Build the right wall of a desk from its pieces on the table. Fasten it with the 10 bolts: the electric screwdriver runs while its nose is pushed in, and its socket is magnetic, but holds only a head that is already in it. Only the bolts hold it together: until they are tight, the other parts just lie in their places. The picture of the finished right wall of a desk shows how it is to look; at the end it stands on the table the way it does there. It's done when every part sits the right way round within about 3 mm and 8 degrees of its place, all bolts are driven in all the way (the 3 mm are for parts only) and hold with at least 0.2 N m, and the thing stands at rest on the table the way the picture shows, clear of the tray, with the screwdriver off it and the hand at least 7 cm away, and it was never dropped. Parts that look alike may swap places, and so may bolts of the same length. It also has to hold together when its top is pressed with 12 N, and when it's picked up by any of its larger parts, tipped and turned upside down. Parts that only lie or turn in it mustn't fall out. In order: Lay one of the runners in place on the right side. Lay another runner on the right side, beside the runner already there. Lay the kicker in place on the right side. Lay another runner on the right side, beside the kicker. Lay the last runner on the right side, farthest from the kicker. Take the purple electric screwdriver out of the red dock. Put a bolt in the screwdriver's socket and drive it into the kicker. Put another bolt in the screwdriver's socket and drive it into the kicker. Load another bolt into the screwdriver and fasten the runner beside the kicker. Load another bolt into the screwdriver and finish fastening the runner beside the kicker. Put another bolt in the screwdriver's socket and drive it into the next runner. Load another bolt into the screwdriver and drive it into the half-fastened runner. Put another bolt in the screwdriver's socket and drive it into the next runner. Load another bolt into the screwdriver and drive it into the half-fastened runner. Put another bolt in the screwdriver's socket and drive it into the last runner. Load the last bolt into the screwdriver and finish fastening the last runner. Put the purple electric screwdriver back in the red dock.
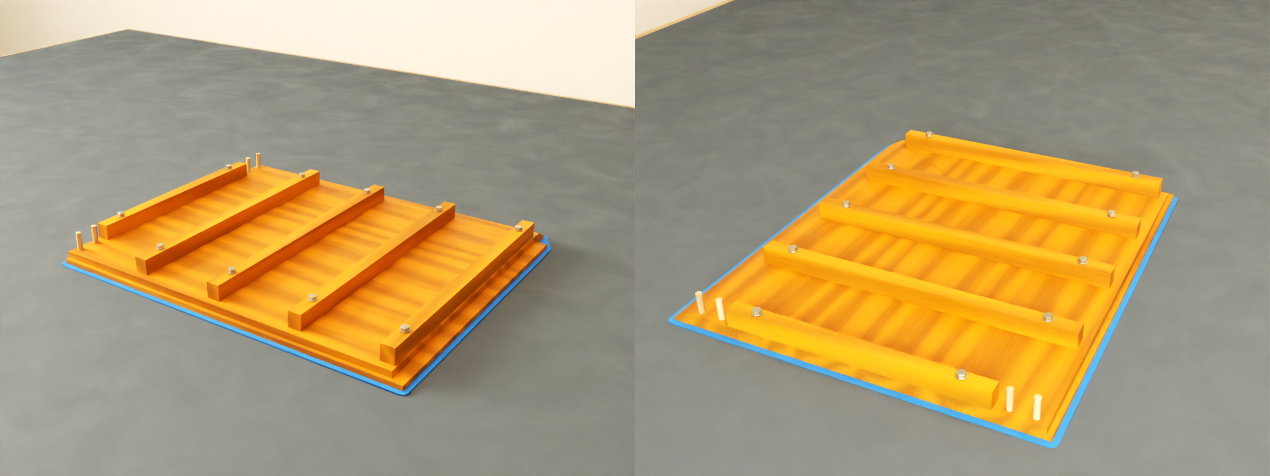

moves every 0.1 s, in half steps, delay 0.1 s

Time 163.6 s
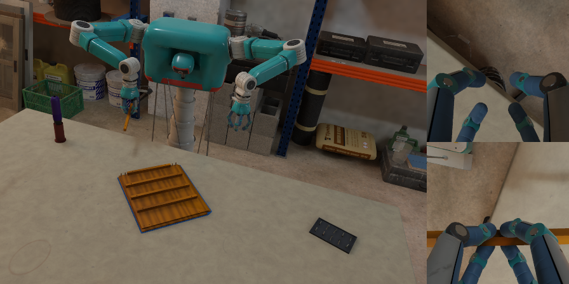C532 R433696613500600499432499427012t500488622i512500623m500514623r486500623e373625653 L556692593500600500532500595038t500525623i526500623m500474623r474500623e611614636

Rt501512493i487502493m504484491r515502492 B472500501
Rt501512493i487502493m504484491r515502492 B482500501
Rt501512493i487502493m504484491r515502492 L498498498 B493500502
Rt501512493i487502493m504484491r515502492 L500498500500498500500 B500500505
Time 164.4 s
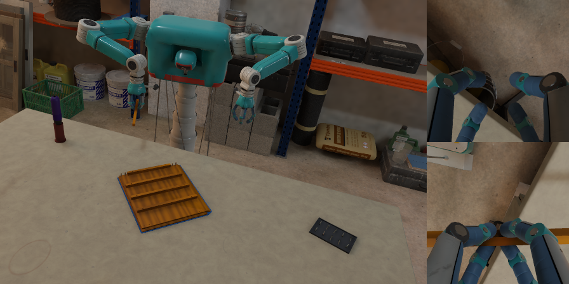C532 R440696618500600500438500422012t500488622i512500623m500514623r486500623e380625651 L564692606500600500526500597038t500525623i526500623m500474623r474500623e617614652

R523498489500494500500t501512493i487502493m504484491r515502492 L525498514500494500500 B514503537
R523498489500496500500t501512493i487502493m504484491r515502492e521496489 L525498514500494500500 B516504541
R522496493500496500500t501512493i487502493m504484491r515502492 L523498513 B517506545
R520496497500496500500t501512493i487502493m505484491r515502492 L517496513500496500500 B519508546
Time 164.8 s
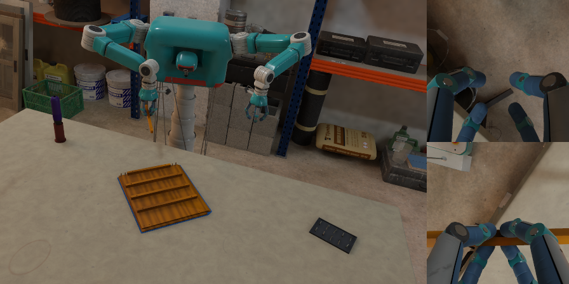C532 R458697604500600500452500412012t500488622i512500623m500514623r486500623e395625626 L582692615500600500507500600038t500525623i526500623m500474623r474500623e627614670

R516496499t501512493i487502493m505484491r515502492 L513496509 B521510546
R512498499t501512493i487502493m505484491r515502492 L512498503 B522511546
R510498501t501512493i487502493m505484491r515502492 L512498505 B524513549
R514496503500498500500t501512493i487502493m505484491r515502492 L511496509500498500500 B526516551
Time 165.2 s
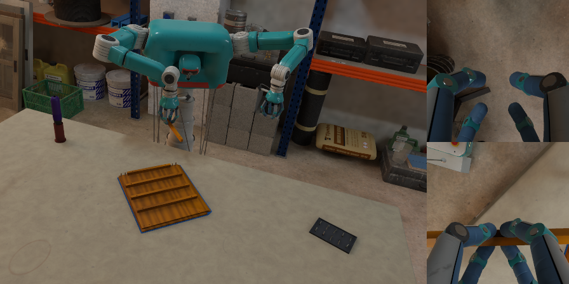C532 R483697591500600500472500404012t500488622i512500623m500514623r486500623e417626598 L602692628500600500486500599038t500525623i526500623m500474623r474500623e633614692

R518496503t501512493i487502493m505484491r515502492 L513498511 B528518556
R520496503500496500500t501512493i487502493m505484491r515502492 L515498513500498500500 B530520559
R518498505t501512493i487502493m505484491r515503492 L513498515500498500500 B531522560
R516498505t501512493i487502493m505484491r515503492 L511496513500498500500 B531524562
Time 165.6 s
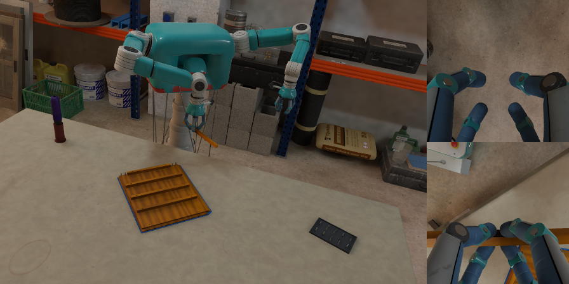C532 R514696582500600500497500400012t500488622i512500623m500514623r486500623e449626572 L621692647500600500462500592038t500525623i526500623m500474623r474500623e634614717

R514498505500498500500t501512493i487502493m505484491r515503492 L511498513 B531527562
R511496509t501512493i487502493m505484491r515503492 L509496513500498500500 B531529561
R510498507t501512493i487502493m505484491r515503492 L508498506 B530531561
R508496506t501512493i487502493m505484491r515503492 L508498506 B529533560
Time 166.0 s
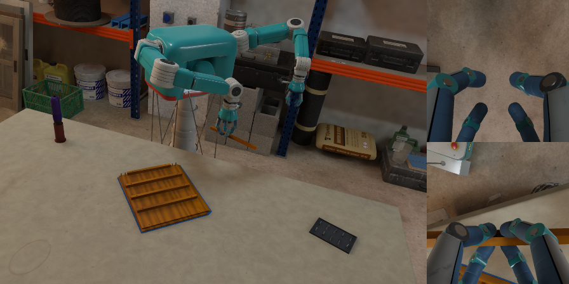C532 R549697579500600500523500403012t500488622i512500623m500514623r486500623e488626553 L635692669500600500439500579038t500525623i526500623m500474623r474500623e628614740

R503496508t501512493i487502493m505484491r515503492 L508498506 B529536558
R502498506498502498500t501512493i487502493m505484491r515503492 L508496502500502500500 B528538556
R502498504t501512493i487502493m505484491r515503492 L508496500 B526540554
R500496506500502500500t501512493i487502493m505484491r515503492 L506496500500502500500 B525543550
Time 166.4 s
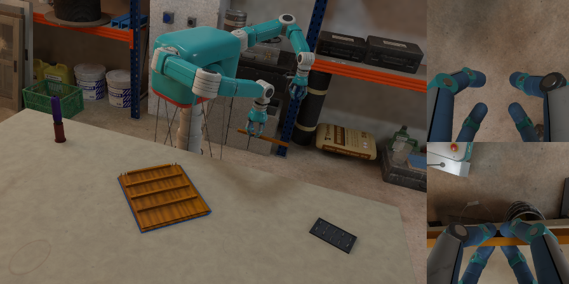C532 R580697584501600499544499410012t500488622i512500623m500514623r486500623e527626543 L644692692500600500423500564038t500525623i526500623m500474623r474500623e619614758

R498496504t501512493i487502493m505484491r515503492 L506498496500502500500e504494492 B523545545
R496498500500504500500t501512493i487502493m505484491r514503492 L510498493500504500500 B521547540
R492498498500506500500t501512493i487502493m505484491r514503493 L508496493500504500500 B518549535
R490498497500506500500t501512493i487502493m505484491r514503493 L509496491500504500500 B516551530
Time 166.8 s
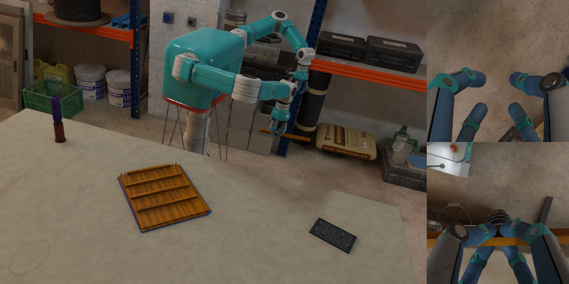C532 R604697593500600499559499420012t500488622i512500623m500514623r486500623e559626542 L648692709500600500413500549038t500525623i526500623m500474623r474500623e610613768

R492496498500504500500t501512493i487502493m505484491r514503493 L511498489500504500500 B514553524
R490496493500504500500t501512493i487502493m505484491r515503492 L513498487500506500500 B512554518
R489496491500506500500t501512493i487502493m505484491r515503492 L511496485500506500500 B509556511
R489496489500506500500t501512493i487502493m505484491r514503492 L511496483500506500500 B506557505
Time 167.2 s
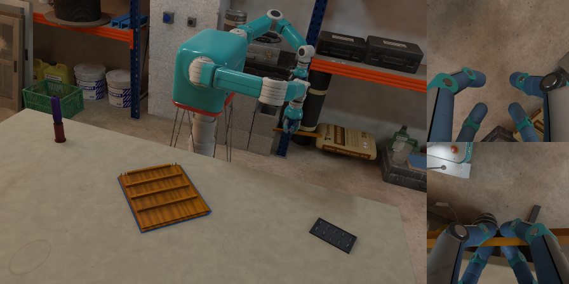C532 R618697599500600500567500426012t500488622i512500623m500514623r486500623e579626542 L651692720499600500409499541038t500525623i526500623m500474623r474500623e606614772

R487496489500506500500t501512493i487502493m505484491r514503492 L511496481500506498500 B504558498
R485496489500506500500t501512493i487502493m505484491r514503492 L511496481500506498500 B502559491
R485496485500506498500t501512493i487502493m505484491r514503493 L511496479500506500500
R487496485500506498500t501512493i487502493m505484491r514503493 L507496478500506500500 B499560487
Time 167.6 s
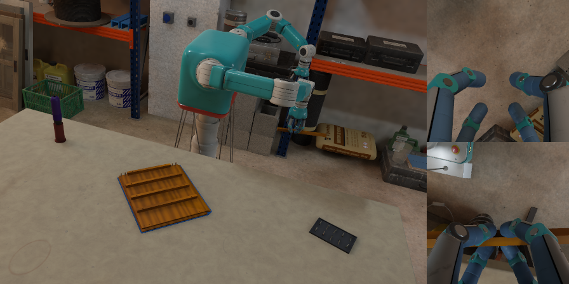C532 R619696597500600499565500424012t500488622i512500623m500514623r486500622e576625537 L655692717500600500410500543038t500525623i526500623m500474623r474500623e614615767

R496498498502500500500t501512493i487502493m505484491r514503493 L496496498500500500500 B500557507
R509496521500494500500t501512493i487502493m506484491r514503493 L486498531500494500500 B504557507
R501496510498498500500t501512493i487502493m506484491r514503493 L495500514500498500500 B508558475
R478498461500510500500t501512493i487502493m506484491r514503493 L521496447500510500500 B510558450
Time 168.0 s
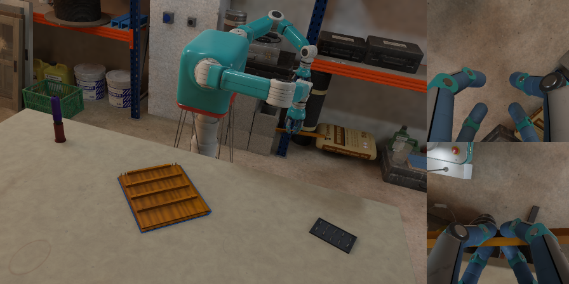C532 R621696600500600500566499425012t500488622i512500623m500514623r486500623e581625539 L654692720500600500409500542038t500525623i526500623m500474623r474500623e611615770

R462498440502516500500t501512493i487502493m506484491r514503493 L531494416500516500500 B511557438
R463496454500516500500t501512493i487502493m506484491r514503493 L522496429500516500500 B513555431
R472496470498512500500t501512493i487502493m506484491r514503493 L511498451500512500500e527498456 B514554426
R476498472500508500500t501512493i487502493m506484491r514503493 L507498458500508500500 B516552419
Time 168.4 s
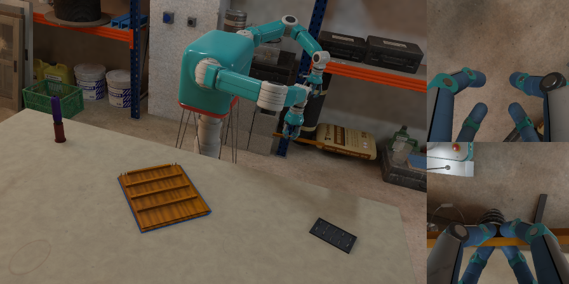C532 R611696580500600500549499413012t500488622i512500623m500514623r486500623e564624525 L669692691499600500420499560038t500525623i526500623m500474623r474500623e636616747

R476498474500506500500t501512493i487502493m506484491r514503493 L502496460500506498500 B517549414
R479498479500506502500t501512493i487502493m506484491r514503493 L498498466500504498500 B518547409
R479496483t501512493i487502493m506484491r514503493 L496496470500504500500 B519544405
R479496483500504500500t501512493i487502493m506484491r514503493 L494496470500504500500 B519541400
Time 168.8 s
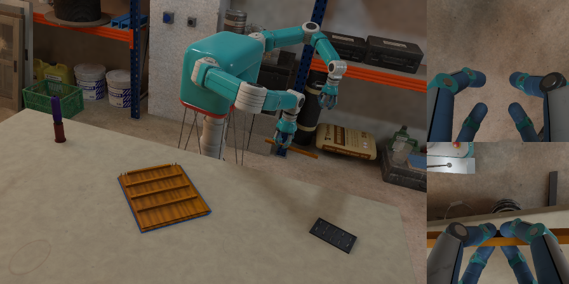C532 R599696561500600500528500404012t500488622i512500623m500514623r486500623e541624517 L679692657500600500435500576038t500525623i526500623m500474623r474500623e660616718

R477498483500504500500t501512493i487502493m506484491r514504493 L490496469500504500500 B519537396
R475496484500504500500t501512493i487502493m506484491r514504493 L488496473500504500500 B519533394
R479496485t501512493i487502493m506484491r514504493 L485498477500504500500 B519529393
R479496487500502500500t501512493i487502493m506484491r514504493 L483496479 B521525390
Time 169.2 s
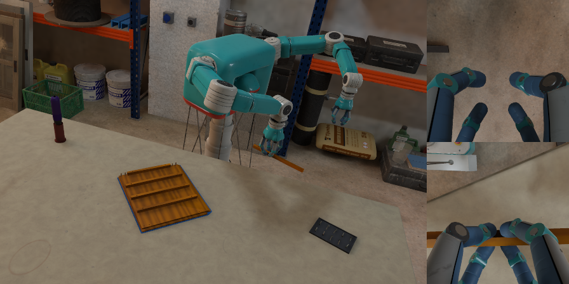C532 R580696544500600500504500400012t500488622i512500623m500514623r486500623e513623515 L682692616500600501456499590038t500525623i526500623m500474623r474500623e680617680

R479498489500502500500t501512493i487502493m506484491r514504493 L483496481 B522522389
R479498491500502500500t501512493i487502493m506484491r514504493 L483496485500502500500 B523518388
R480496493t501512493i487502493m506484491r514504493 L483496489 B524514389
R484498493t501512493i487502493m506484491r514504493 L485498491 B525510389
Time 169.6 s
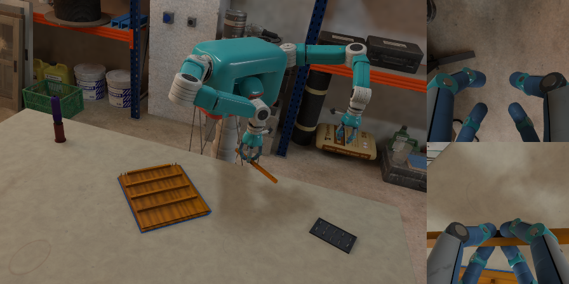C532 R556696531500600500478500403012t500488622i512500623m500513623r486500623e484623522 L673691575500600501481499598038t500525623i526500623m500474623r474500623e691617636

R484498493t501512493i487502493m506484491r514504493 L484498493 B525507388
R484496497t501512493i487502493m506484491r514504493 L484498497 B525503390
R488496497t501512493i487502493m506484491r514504493 L486496501 B525500397
R498498492500496500500t501512493i487502493m506484491r514504493 L495496510500496500500 B525496408
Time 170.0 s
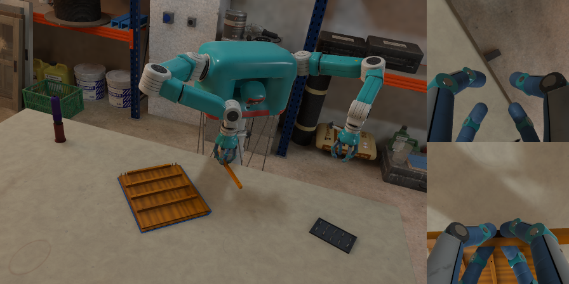C532 R529696526500600500452500412012t500488622i512500623m500513623r486500623e458623539 L654692536500600501508499600038t500525623i526500623m500474623r474500623e689617589

R509496491500492500500t501512493i487502493m506484491r514504493 L509496521498492500500 B525493418
R515496487500492500500t501512493i487502493m506484491r514504493 L514498525500492500500 B525490430
R521498483498490500500t501512493i487502493m506484491r514504493e523496483 L522498527500490500500 B524487446
R527498478498488500500t501512493i487502493m506484491r514504493 L534498530500488500500 B522485460
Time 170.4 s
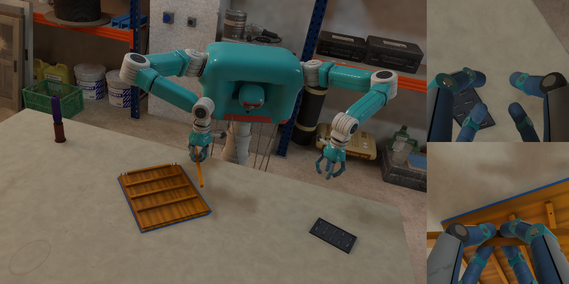C532 R507697526500600500434500425012t500488622i512500623m500513623r486500623e444623556 L630691508500600500530499595038t500525623i526500623m500474623r474500623e681616551

R529496478500488500500t501512493i487502493m506484491r514504493 L538498530500488500500 B519483466
R521498483500490500500t501512493i487502493m506484491r514504493 L527498524500490500500 B516481473
R513496485500492500500t501512493i487502493m506484491r514504493 L517496517500492500500 B514479478
R509496489500494500500t501512493i487502493m506484491r514504493 L515496513500494500500 B510478484
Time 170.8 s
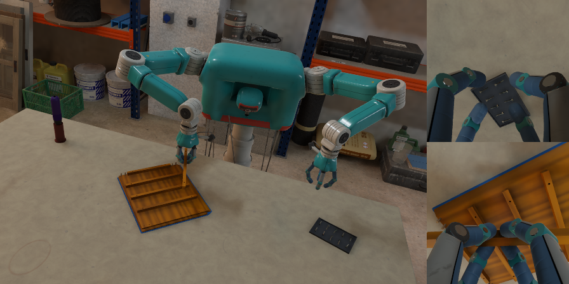C532 R498697521500600500428500430012t500488622i512500623m500513623r486500623e440623562 L619692494500600500537500593038t500525623i526500623m500474623r474500623e676615529

R511496491500496500500t501512493i487502493m506484491r514504493 L517496513500494500500 B507476490
R512494493498494500500t501512493i487502493m506484491r514504493 L517494517500494500500 B505475496
R513494491498494500500t501512493i487502493m506484491r514504493 L517496515500494500500 B502474503
R513496489500494500500t501512493i487502493m506484491r514504493 L519498513500496500500 B500473506
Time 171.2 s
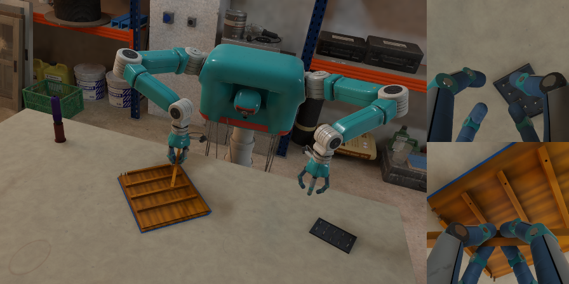C532 R493697519500600500426500433012t500488622i512500623m500513623r486500623e439624563 L613692488501600500540499592038t500525623i526500623m500474623r474500623e674614521

R510496495t501512493i487502493m506484491r514504493 L515496511500496500500
Rt501512493i487502493m506484491r514504493
R498498502t501512493i487502493m506484491r514504493 L498498502500500500500
R494498508t501512493i487502493m506484491r514504493 L492498500498502500500
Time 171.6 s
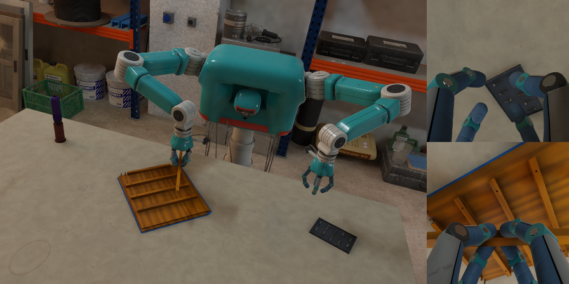C532 R495696516500600500429500430012t500488622i512500623m500513623r486500623e440624560 L617692490501600501536499593038t500525623i526500623m500474623r474500623e677614523

R494498508500502500500t501512493i487502493m506484491r514504493 L492498498
Rt501512493i487502493m506484491r514504493 L494496498500502500500
Ri487502493m506484491r514504493 L498496500
Ri487502493m506484491r514504493
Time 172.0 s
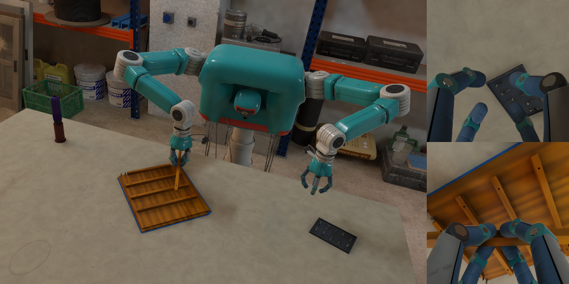C532 R494697517500600500428500431011t500488622i512500623m500513623r486500623e439624561 L616692489501600500538500593038t500525623i526500623m500474623r474500623e676614522

Ri487502493m506484491r514505493
Ri487502493m506484491r514505493
Ri487502493m506484491r514505493 B500500500
Ri487502493m506484491r514505493
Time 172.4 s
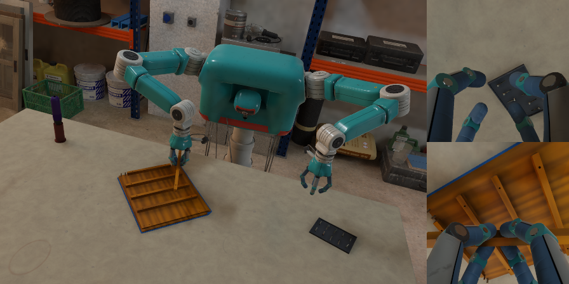C532 R494696518500600500428500431011t500488622i512500623m500513623r486500623e439624561 L615692489501600500538500593038t500525623i526500623m500474623r474500623e675614522

Ri487502493m506484491r514505492
Ri487502493m506484491r514505492
Ri487502493m506484491r514505493
Ri487502493m506484491r514505493
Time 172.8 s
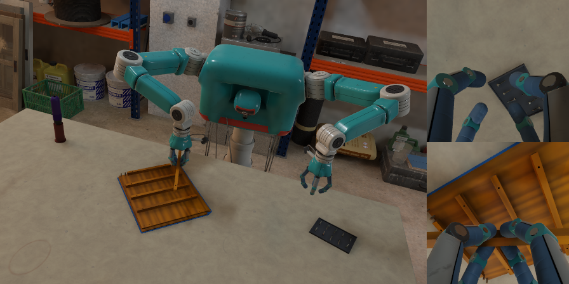C532 R494696518500600500428500431011t500488622i512500623m500513623r486500622e439624561 L615691489501600500538500593038t500525623i526500623m500474623r474500623e675614522

Ri487502493m506484491r514505493
Ri487502493m506484491r514505493
Ri487502493m506484491r514505493
Ri487502493m506484491r514505493
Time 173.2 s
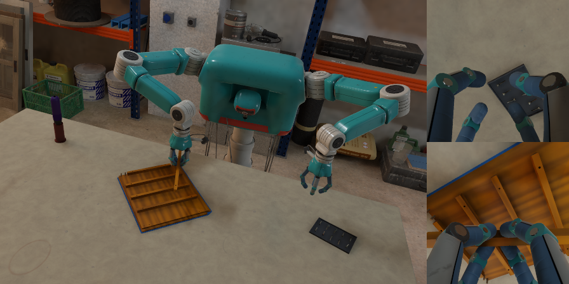C532 R494697518500600500428500431011t500488622i512500623m500513623r486500623e439624561 L615692489501600500538500593038t500525623i526500623m500474623r474500623e675614522

Ri487502493m506484491r514505493
Ri487502493m506484491r514505493
Ri487502493m506484491r514505493
Ri487502493m506484491r514505493
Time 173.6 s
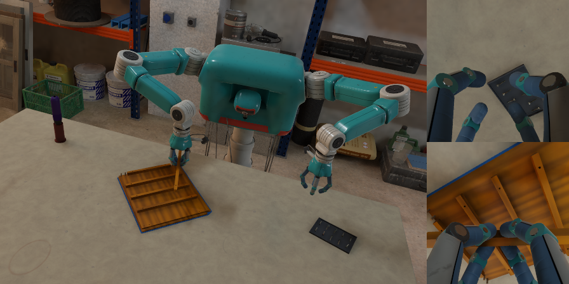C532 R494697518500600500428500431011t500488622i512500623m500513623r486500623e439624561 L615692489501600500538500593038t500525623i526500623m500474623r474500623e675614522

Ri487502493m506484491r514505493
Ri487502493m506484491r514505492
Ri487502493m506484491r514505492
Ri487502493m506484491r514505493
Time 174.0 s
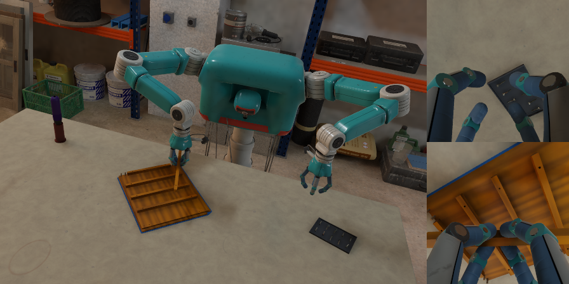C532 R494697518500600500428500431011t500488622i512500623m500513623r486500622e439624561 L615692489501600500538500593038t500525623i526500623m500474623r474500623e675614522

Ri487502493m506484491r514505493
Ri487502493m506484491r514505493
Ri487502493m506484491r514505493
Ri487502493m506484491r514505493
